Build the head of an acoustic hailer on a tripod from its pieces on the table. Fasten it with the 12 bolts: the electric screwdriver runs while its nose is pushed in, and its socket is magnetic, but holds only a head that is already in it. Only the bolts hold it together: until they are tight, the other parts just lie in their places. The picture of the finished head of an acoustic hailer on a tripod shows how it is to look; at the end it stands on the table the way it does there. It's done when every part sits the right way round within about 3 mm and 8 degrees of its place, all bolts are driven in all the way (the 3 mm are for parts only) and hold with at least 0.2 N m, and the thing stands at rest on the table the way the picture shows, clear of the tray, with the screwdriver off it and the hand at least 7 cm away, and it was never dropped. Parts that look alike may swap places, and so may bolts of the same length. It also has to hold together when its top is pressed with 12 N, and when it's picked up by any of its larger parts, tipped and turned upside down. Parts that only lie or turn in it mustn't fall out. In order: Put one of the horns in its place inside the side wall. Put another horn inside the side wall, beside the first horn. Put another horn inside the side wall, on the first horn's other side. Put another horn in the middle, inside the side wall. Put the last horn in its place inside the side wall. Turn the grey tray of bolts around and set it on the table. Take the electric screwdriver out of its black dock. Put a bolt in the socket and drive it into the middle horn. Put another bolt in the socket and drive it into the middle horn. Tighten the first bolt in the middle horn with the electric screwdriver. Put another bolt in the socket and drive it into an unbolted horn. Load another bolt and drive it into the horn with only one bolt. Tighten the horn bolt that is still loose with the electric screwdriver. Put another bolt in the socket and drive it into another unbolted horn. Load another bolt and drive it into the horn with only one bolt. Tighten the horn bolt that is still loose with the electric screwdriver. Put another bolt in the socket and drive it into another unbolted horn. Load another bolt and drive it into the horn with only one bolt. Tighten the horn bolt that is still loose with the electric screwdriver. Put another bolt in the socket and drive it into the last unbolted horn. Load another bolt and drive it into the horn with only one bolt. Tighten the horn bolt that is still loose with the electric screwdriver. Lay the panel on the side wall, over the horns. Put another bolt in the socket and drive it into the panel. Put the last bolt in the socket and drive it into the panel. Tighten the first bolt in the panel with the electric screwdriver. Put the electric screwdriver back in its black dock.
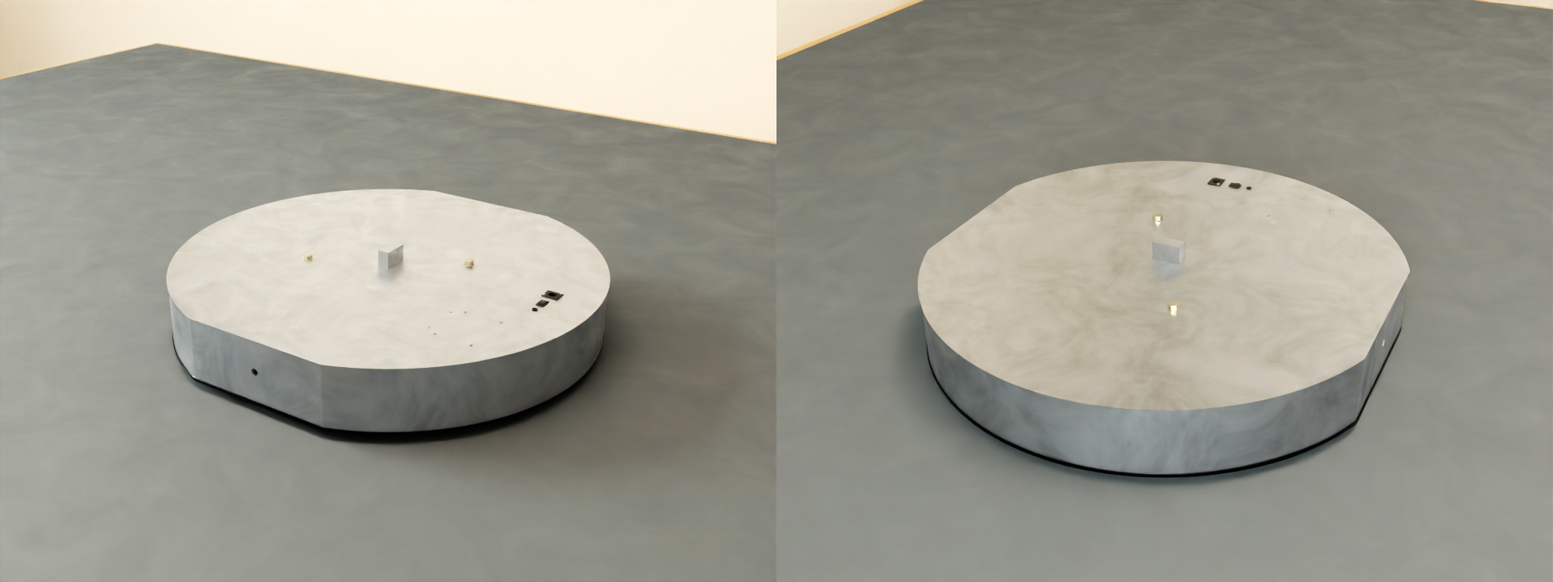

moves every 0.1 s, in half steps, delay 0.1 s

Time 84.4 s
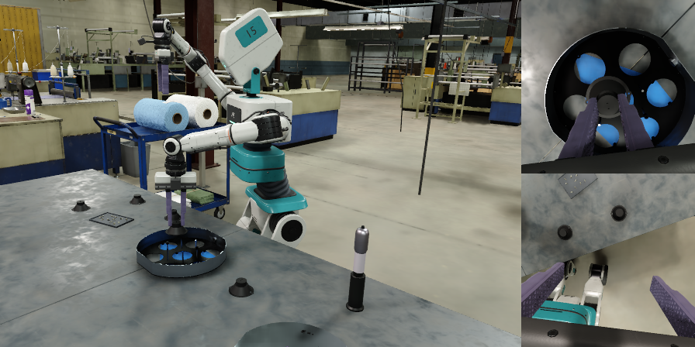C516 R400542706500600499464501593128e425509766 L437639575499600499597501525030e510554561

L524502474500438500500
L526502473500432500500
L526502473500432500500
L527502470500432500500e528502500
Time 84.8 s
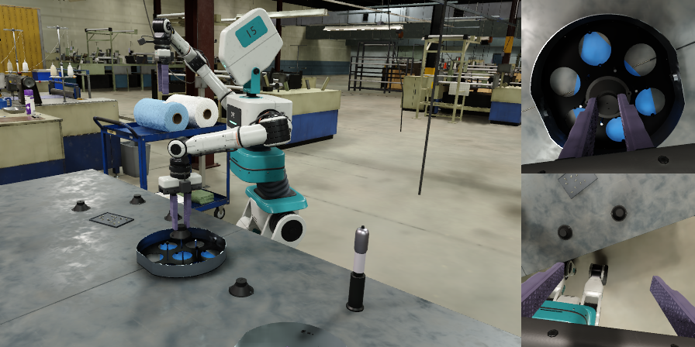C516 R400542705500600499464501593128e425509766 L442639570499600500575501566030e516556560

L527504470499432498500
L525504471499432498500
L523506472500432500500
L525506471498432501500
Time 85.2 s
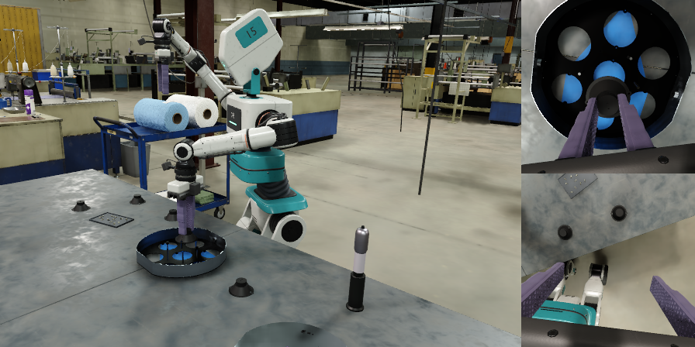C516 R400542706500600499464501593128e425510766 L447640563500600499532501595030e522557560

L528504472498432501500
L526502473500432500500
L523502472500432500500
L522506475499436498500
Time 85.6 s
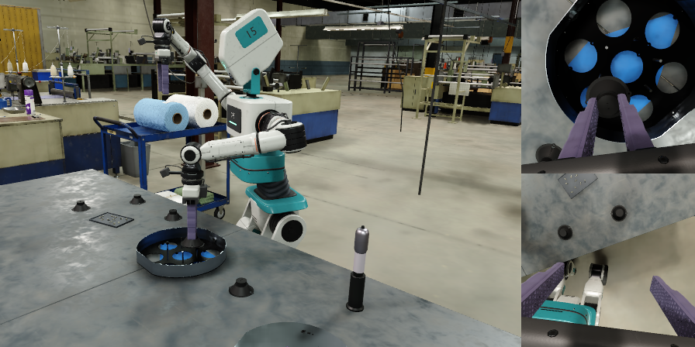C516 R400542705500600499464501593128e425510766 L452641557499600499480501598030e528560560

L520512479499442498500
L516524484500454500500
L511538487500468500500
L507546491500482500500
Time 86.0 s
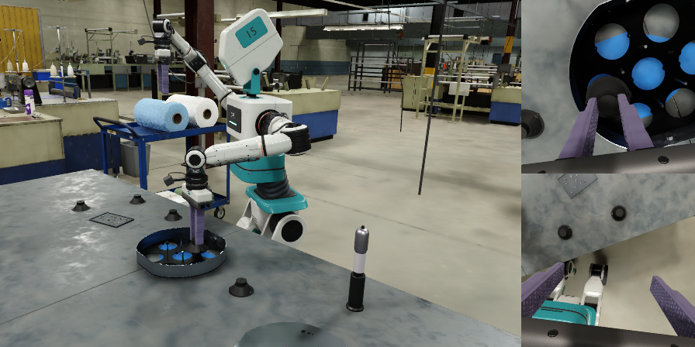C516 R400542706500600499464501593128e425510766 L456645552500600499443501582030e530562560

L502546496500492500500
L499536498
L500524500
L500514500
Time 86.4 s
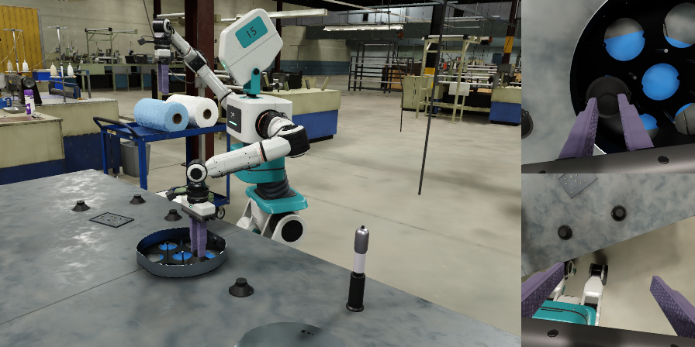C516 R400542705500600499464501593128e425510766 L456654551500600499438501579030e528562560

hold
hold
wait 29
L501502497
L500506496
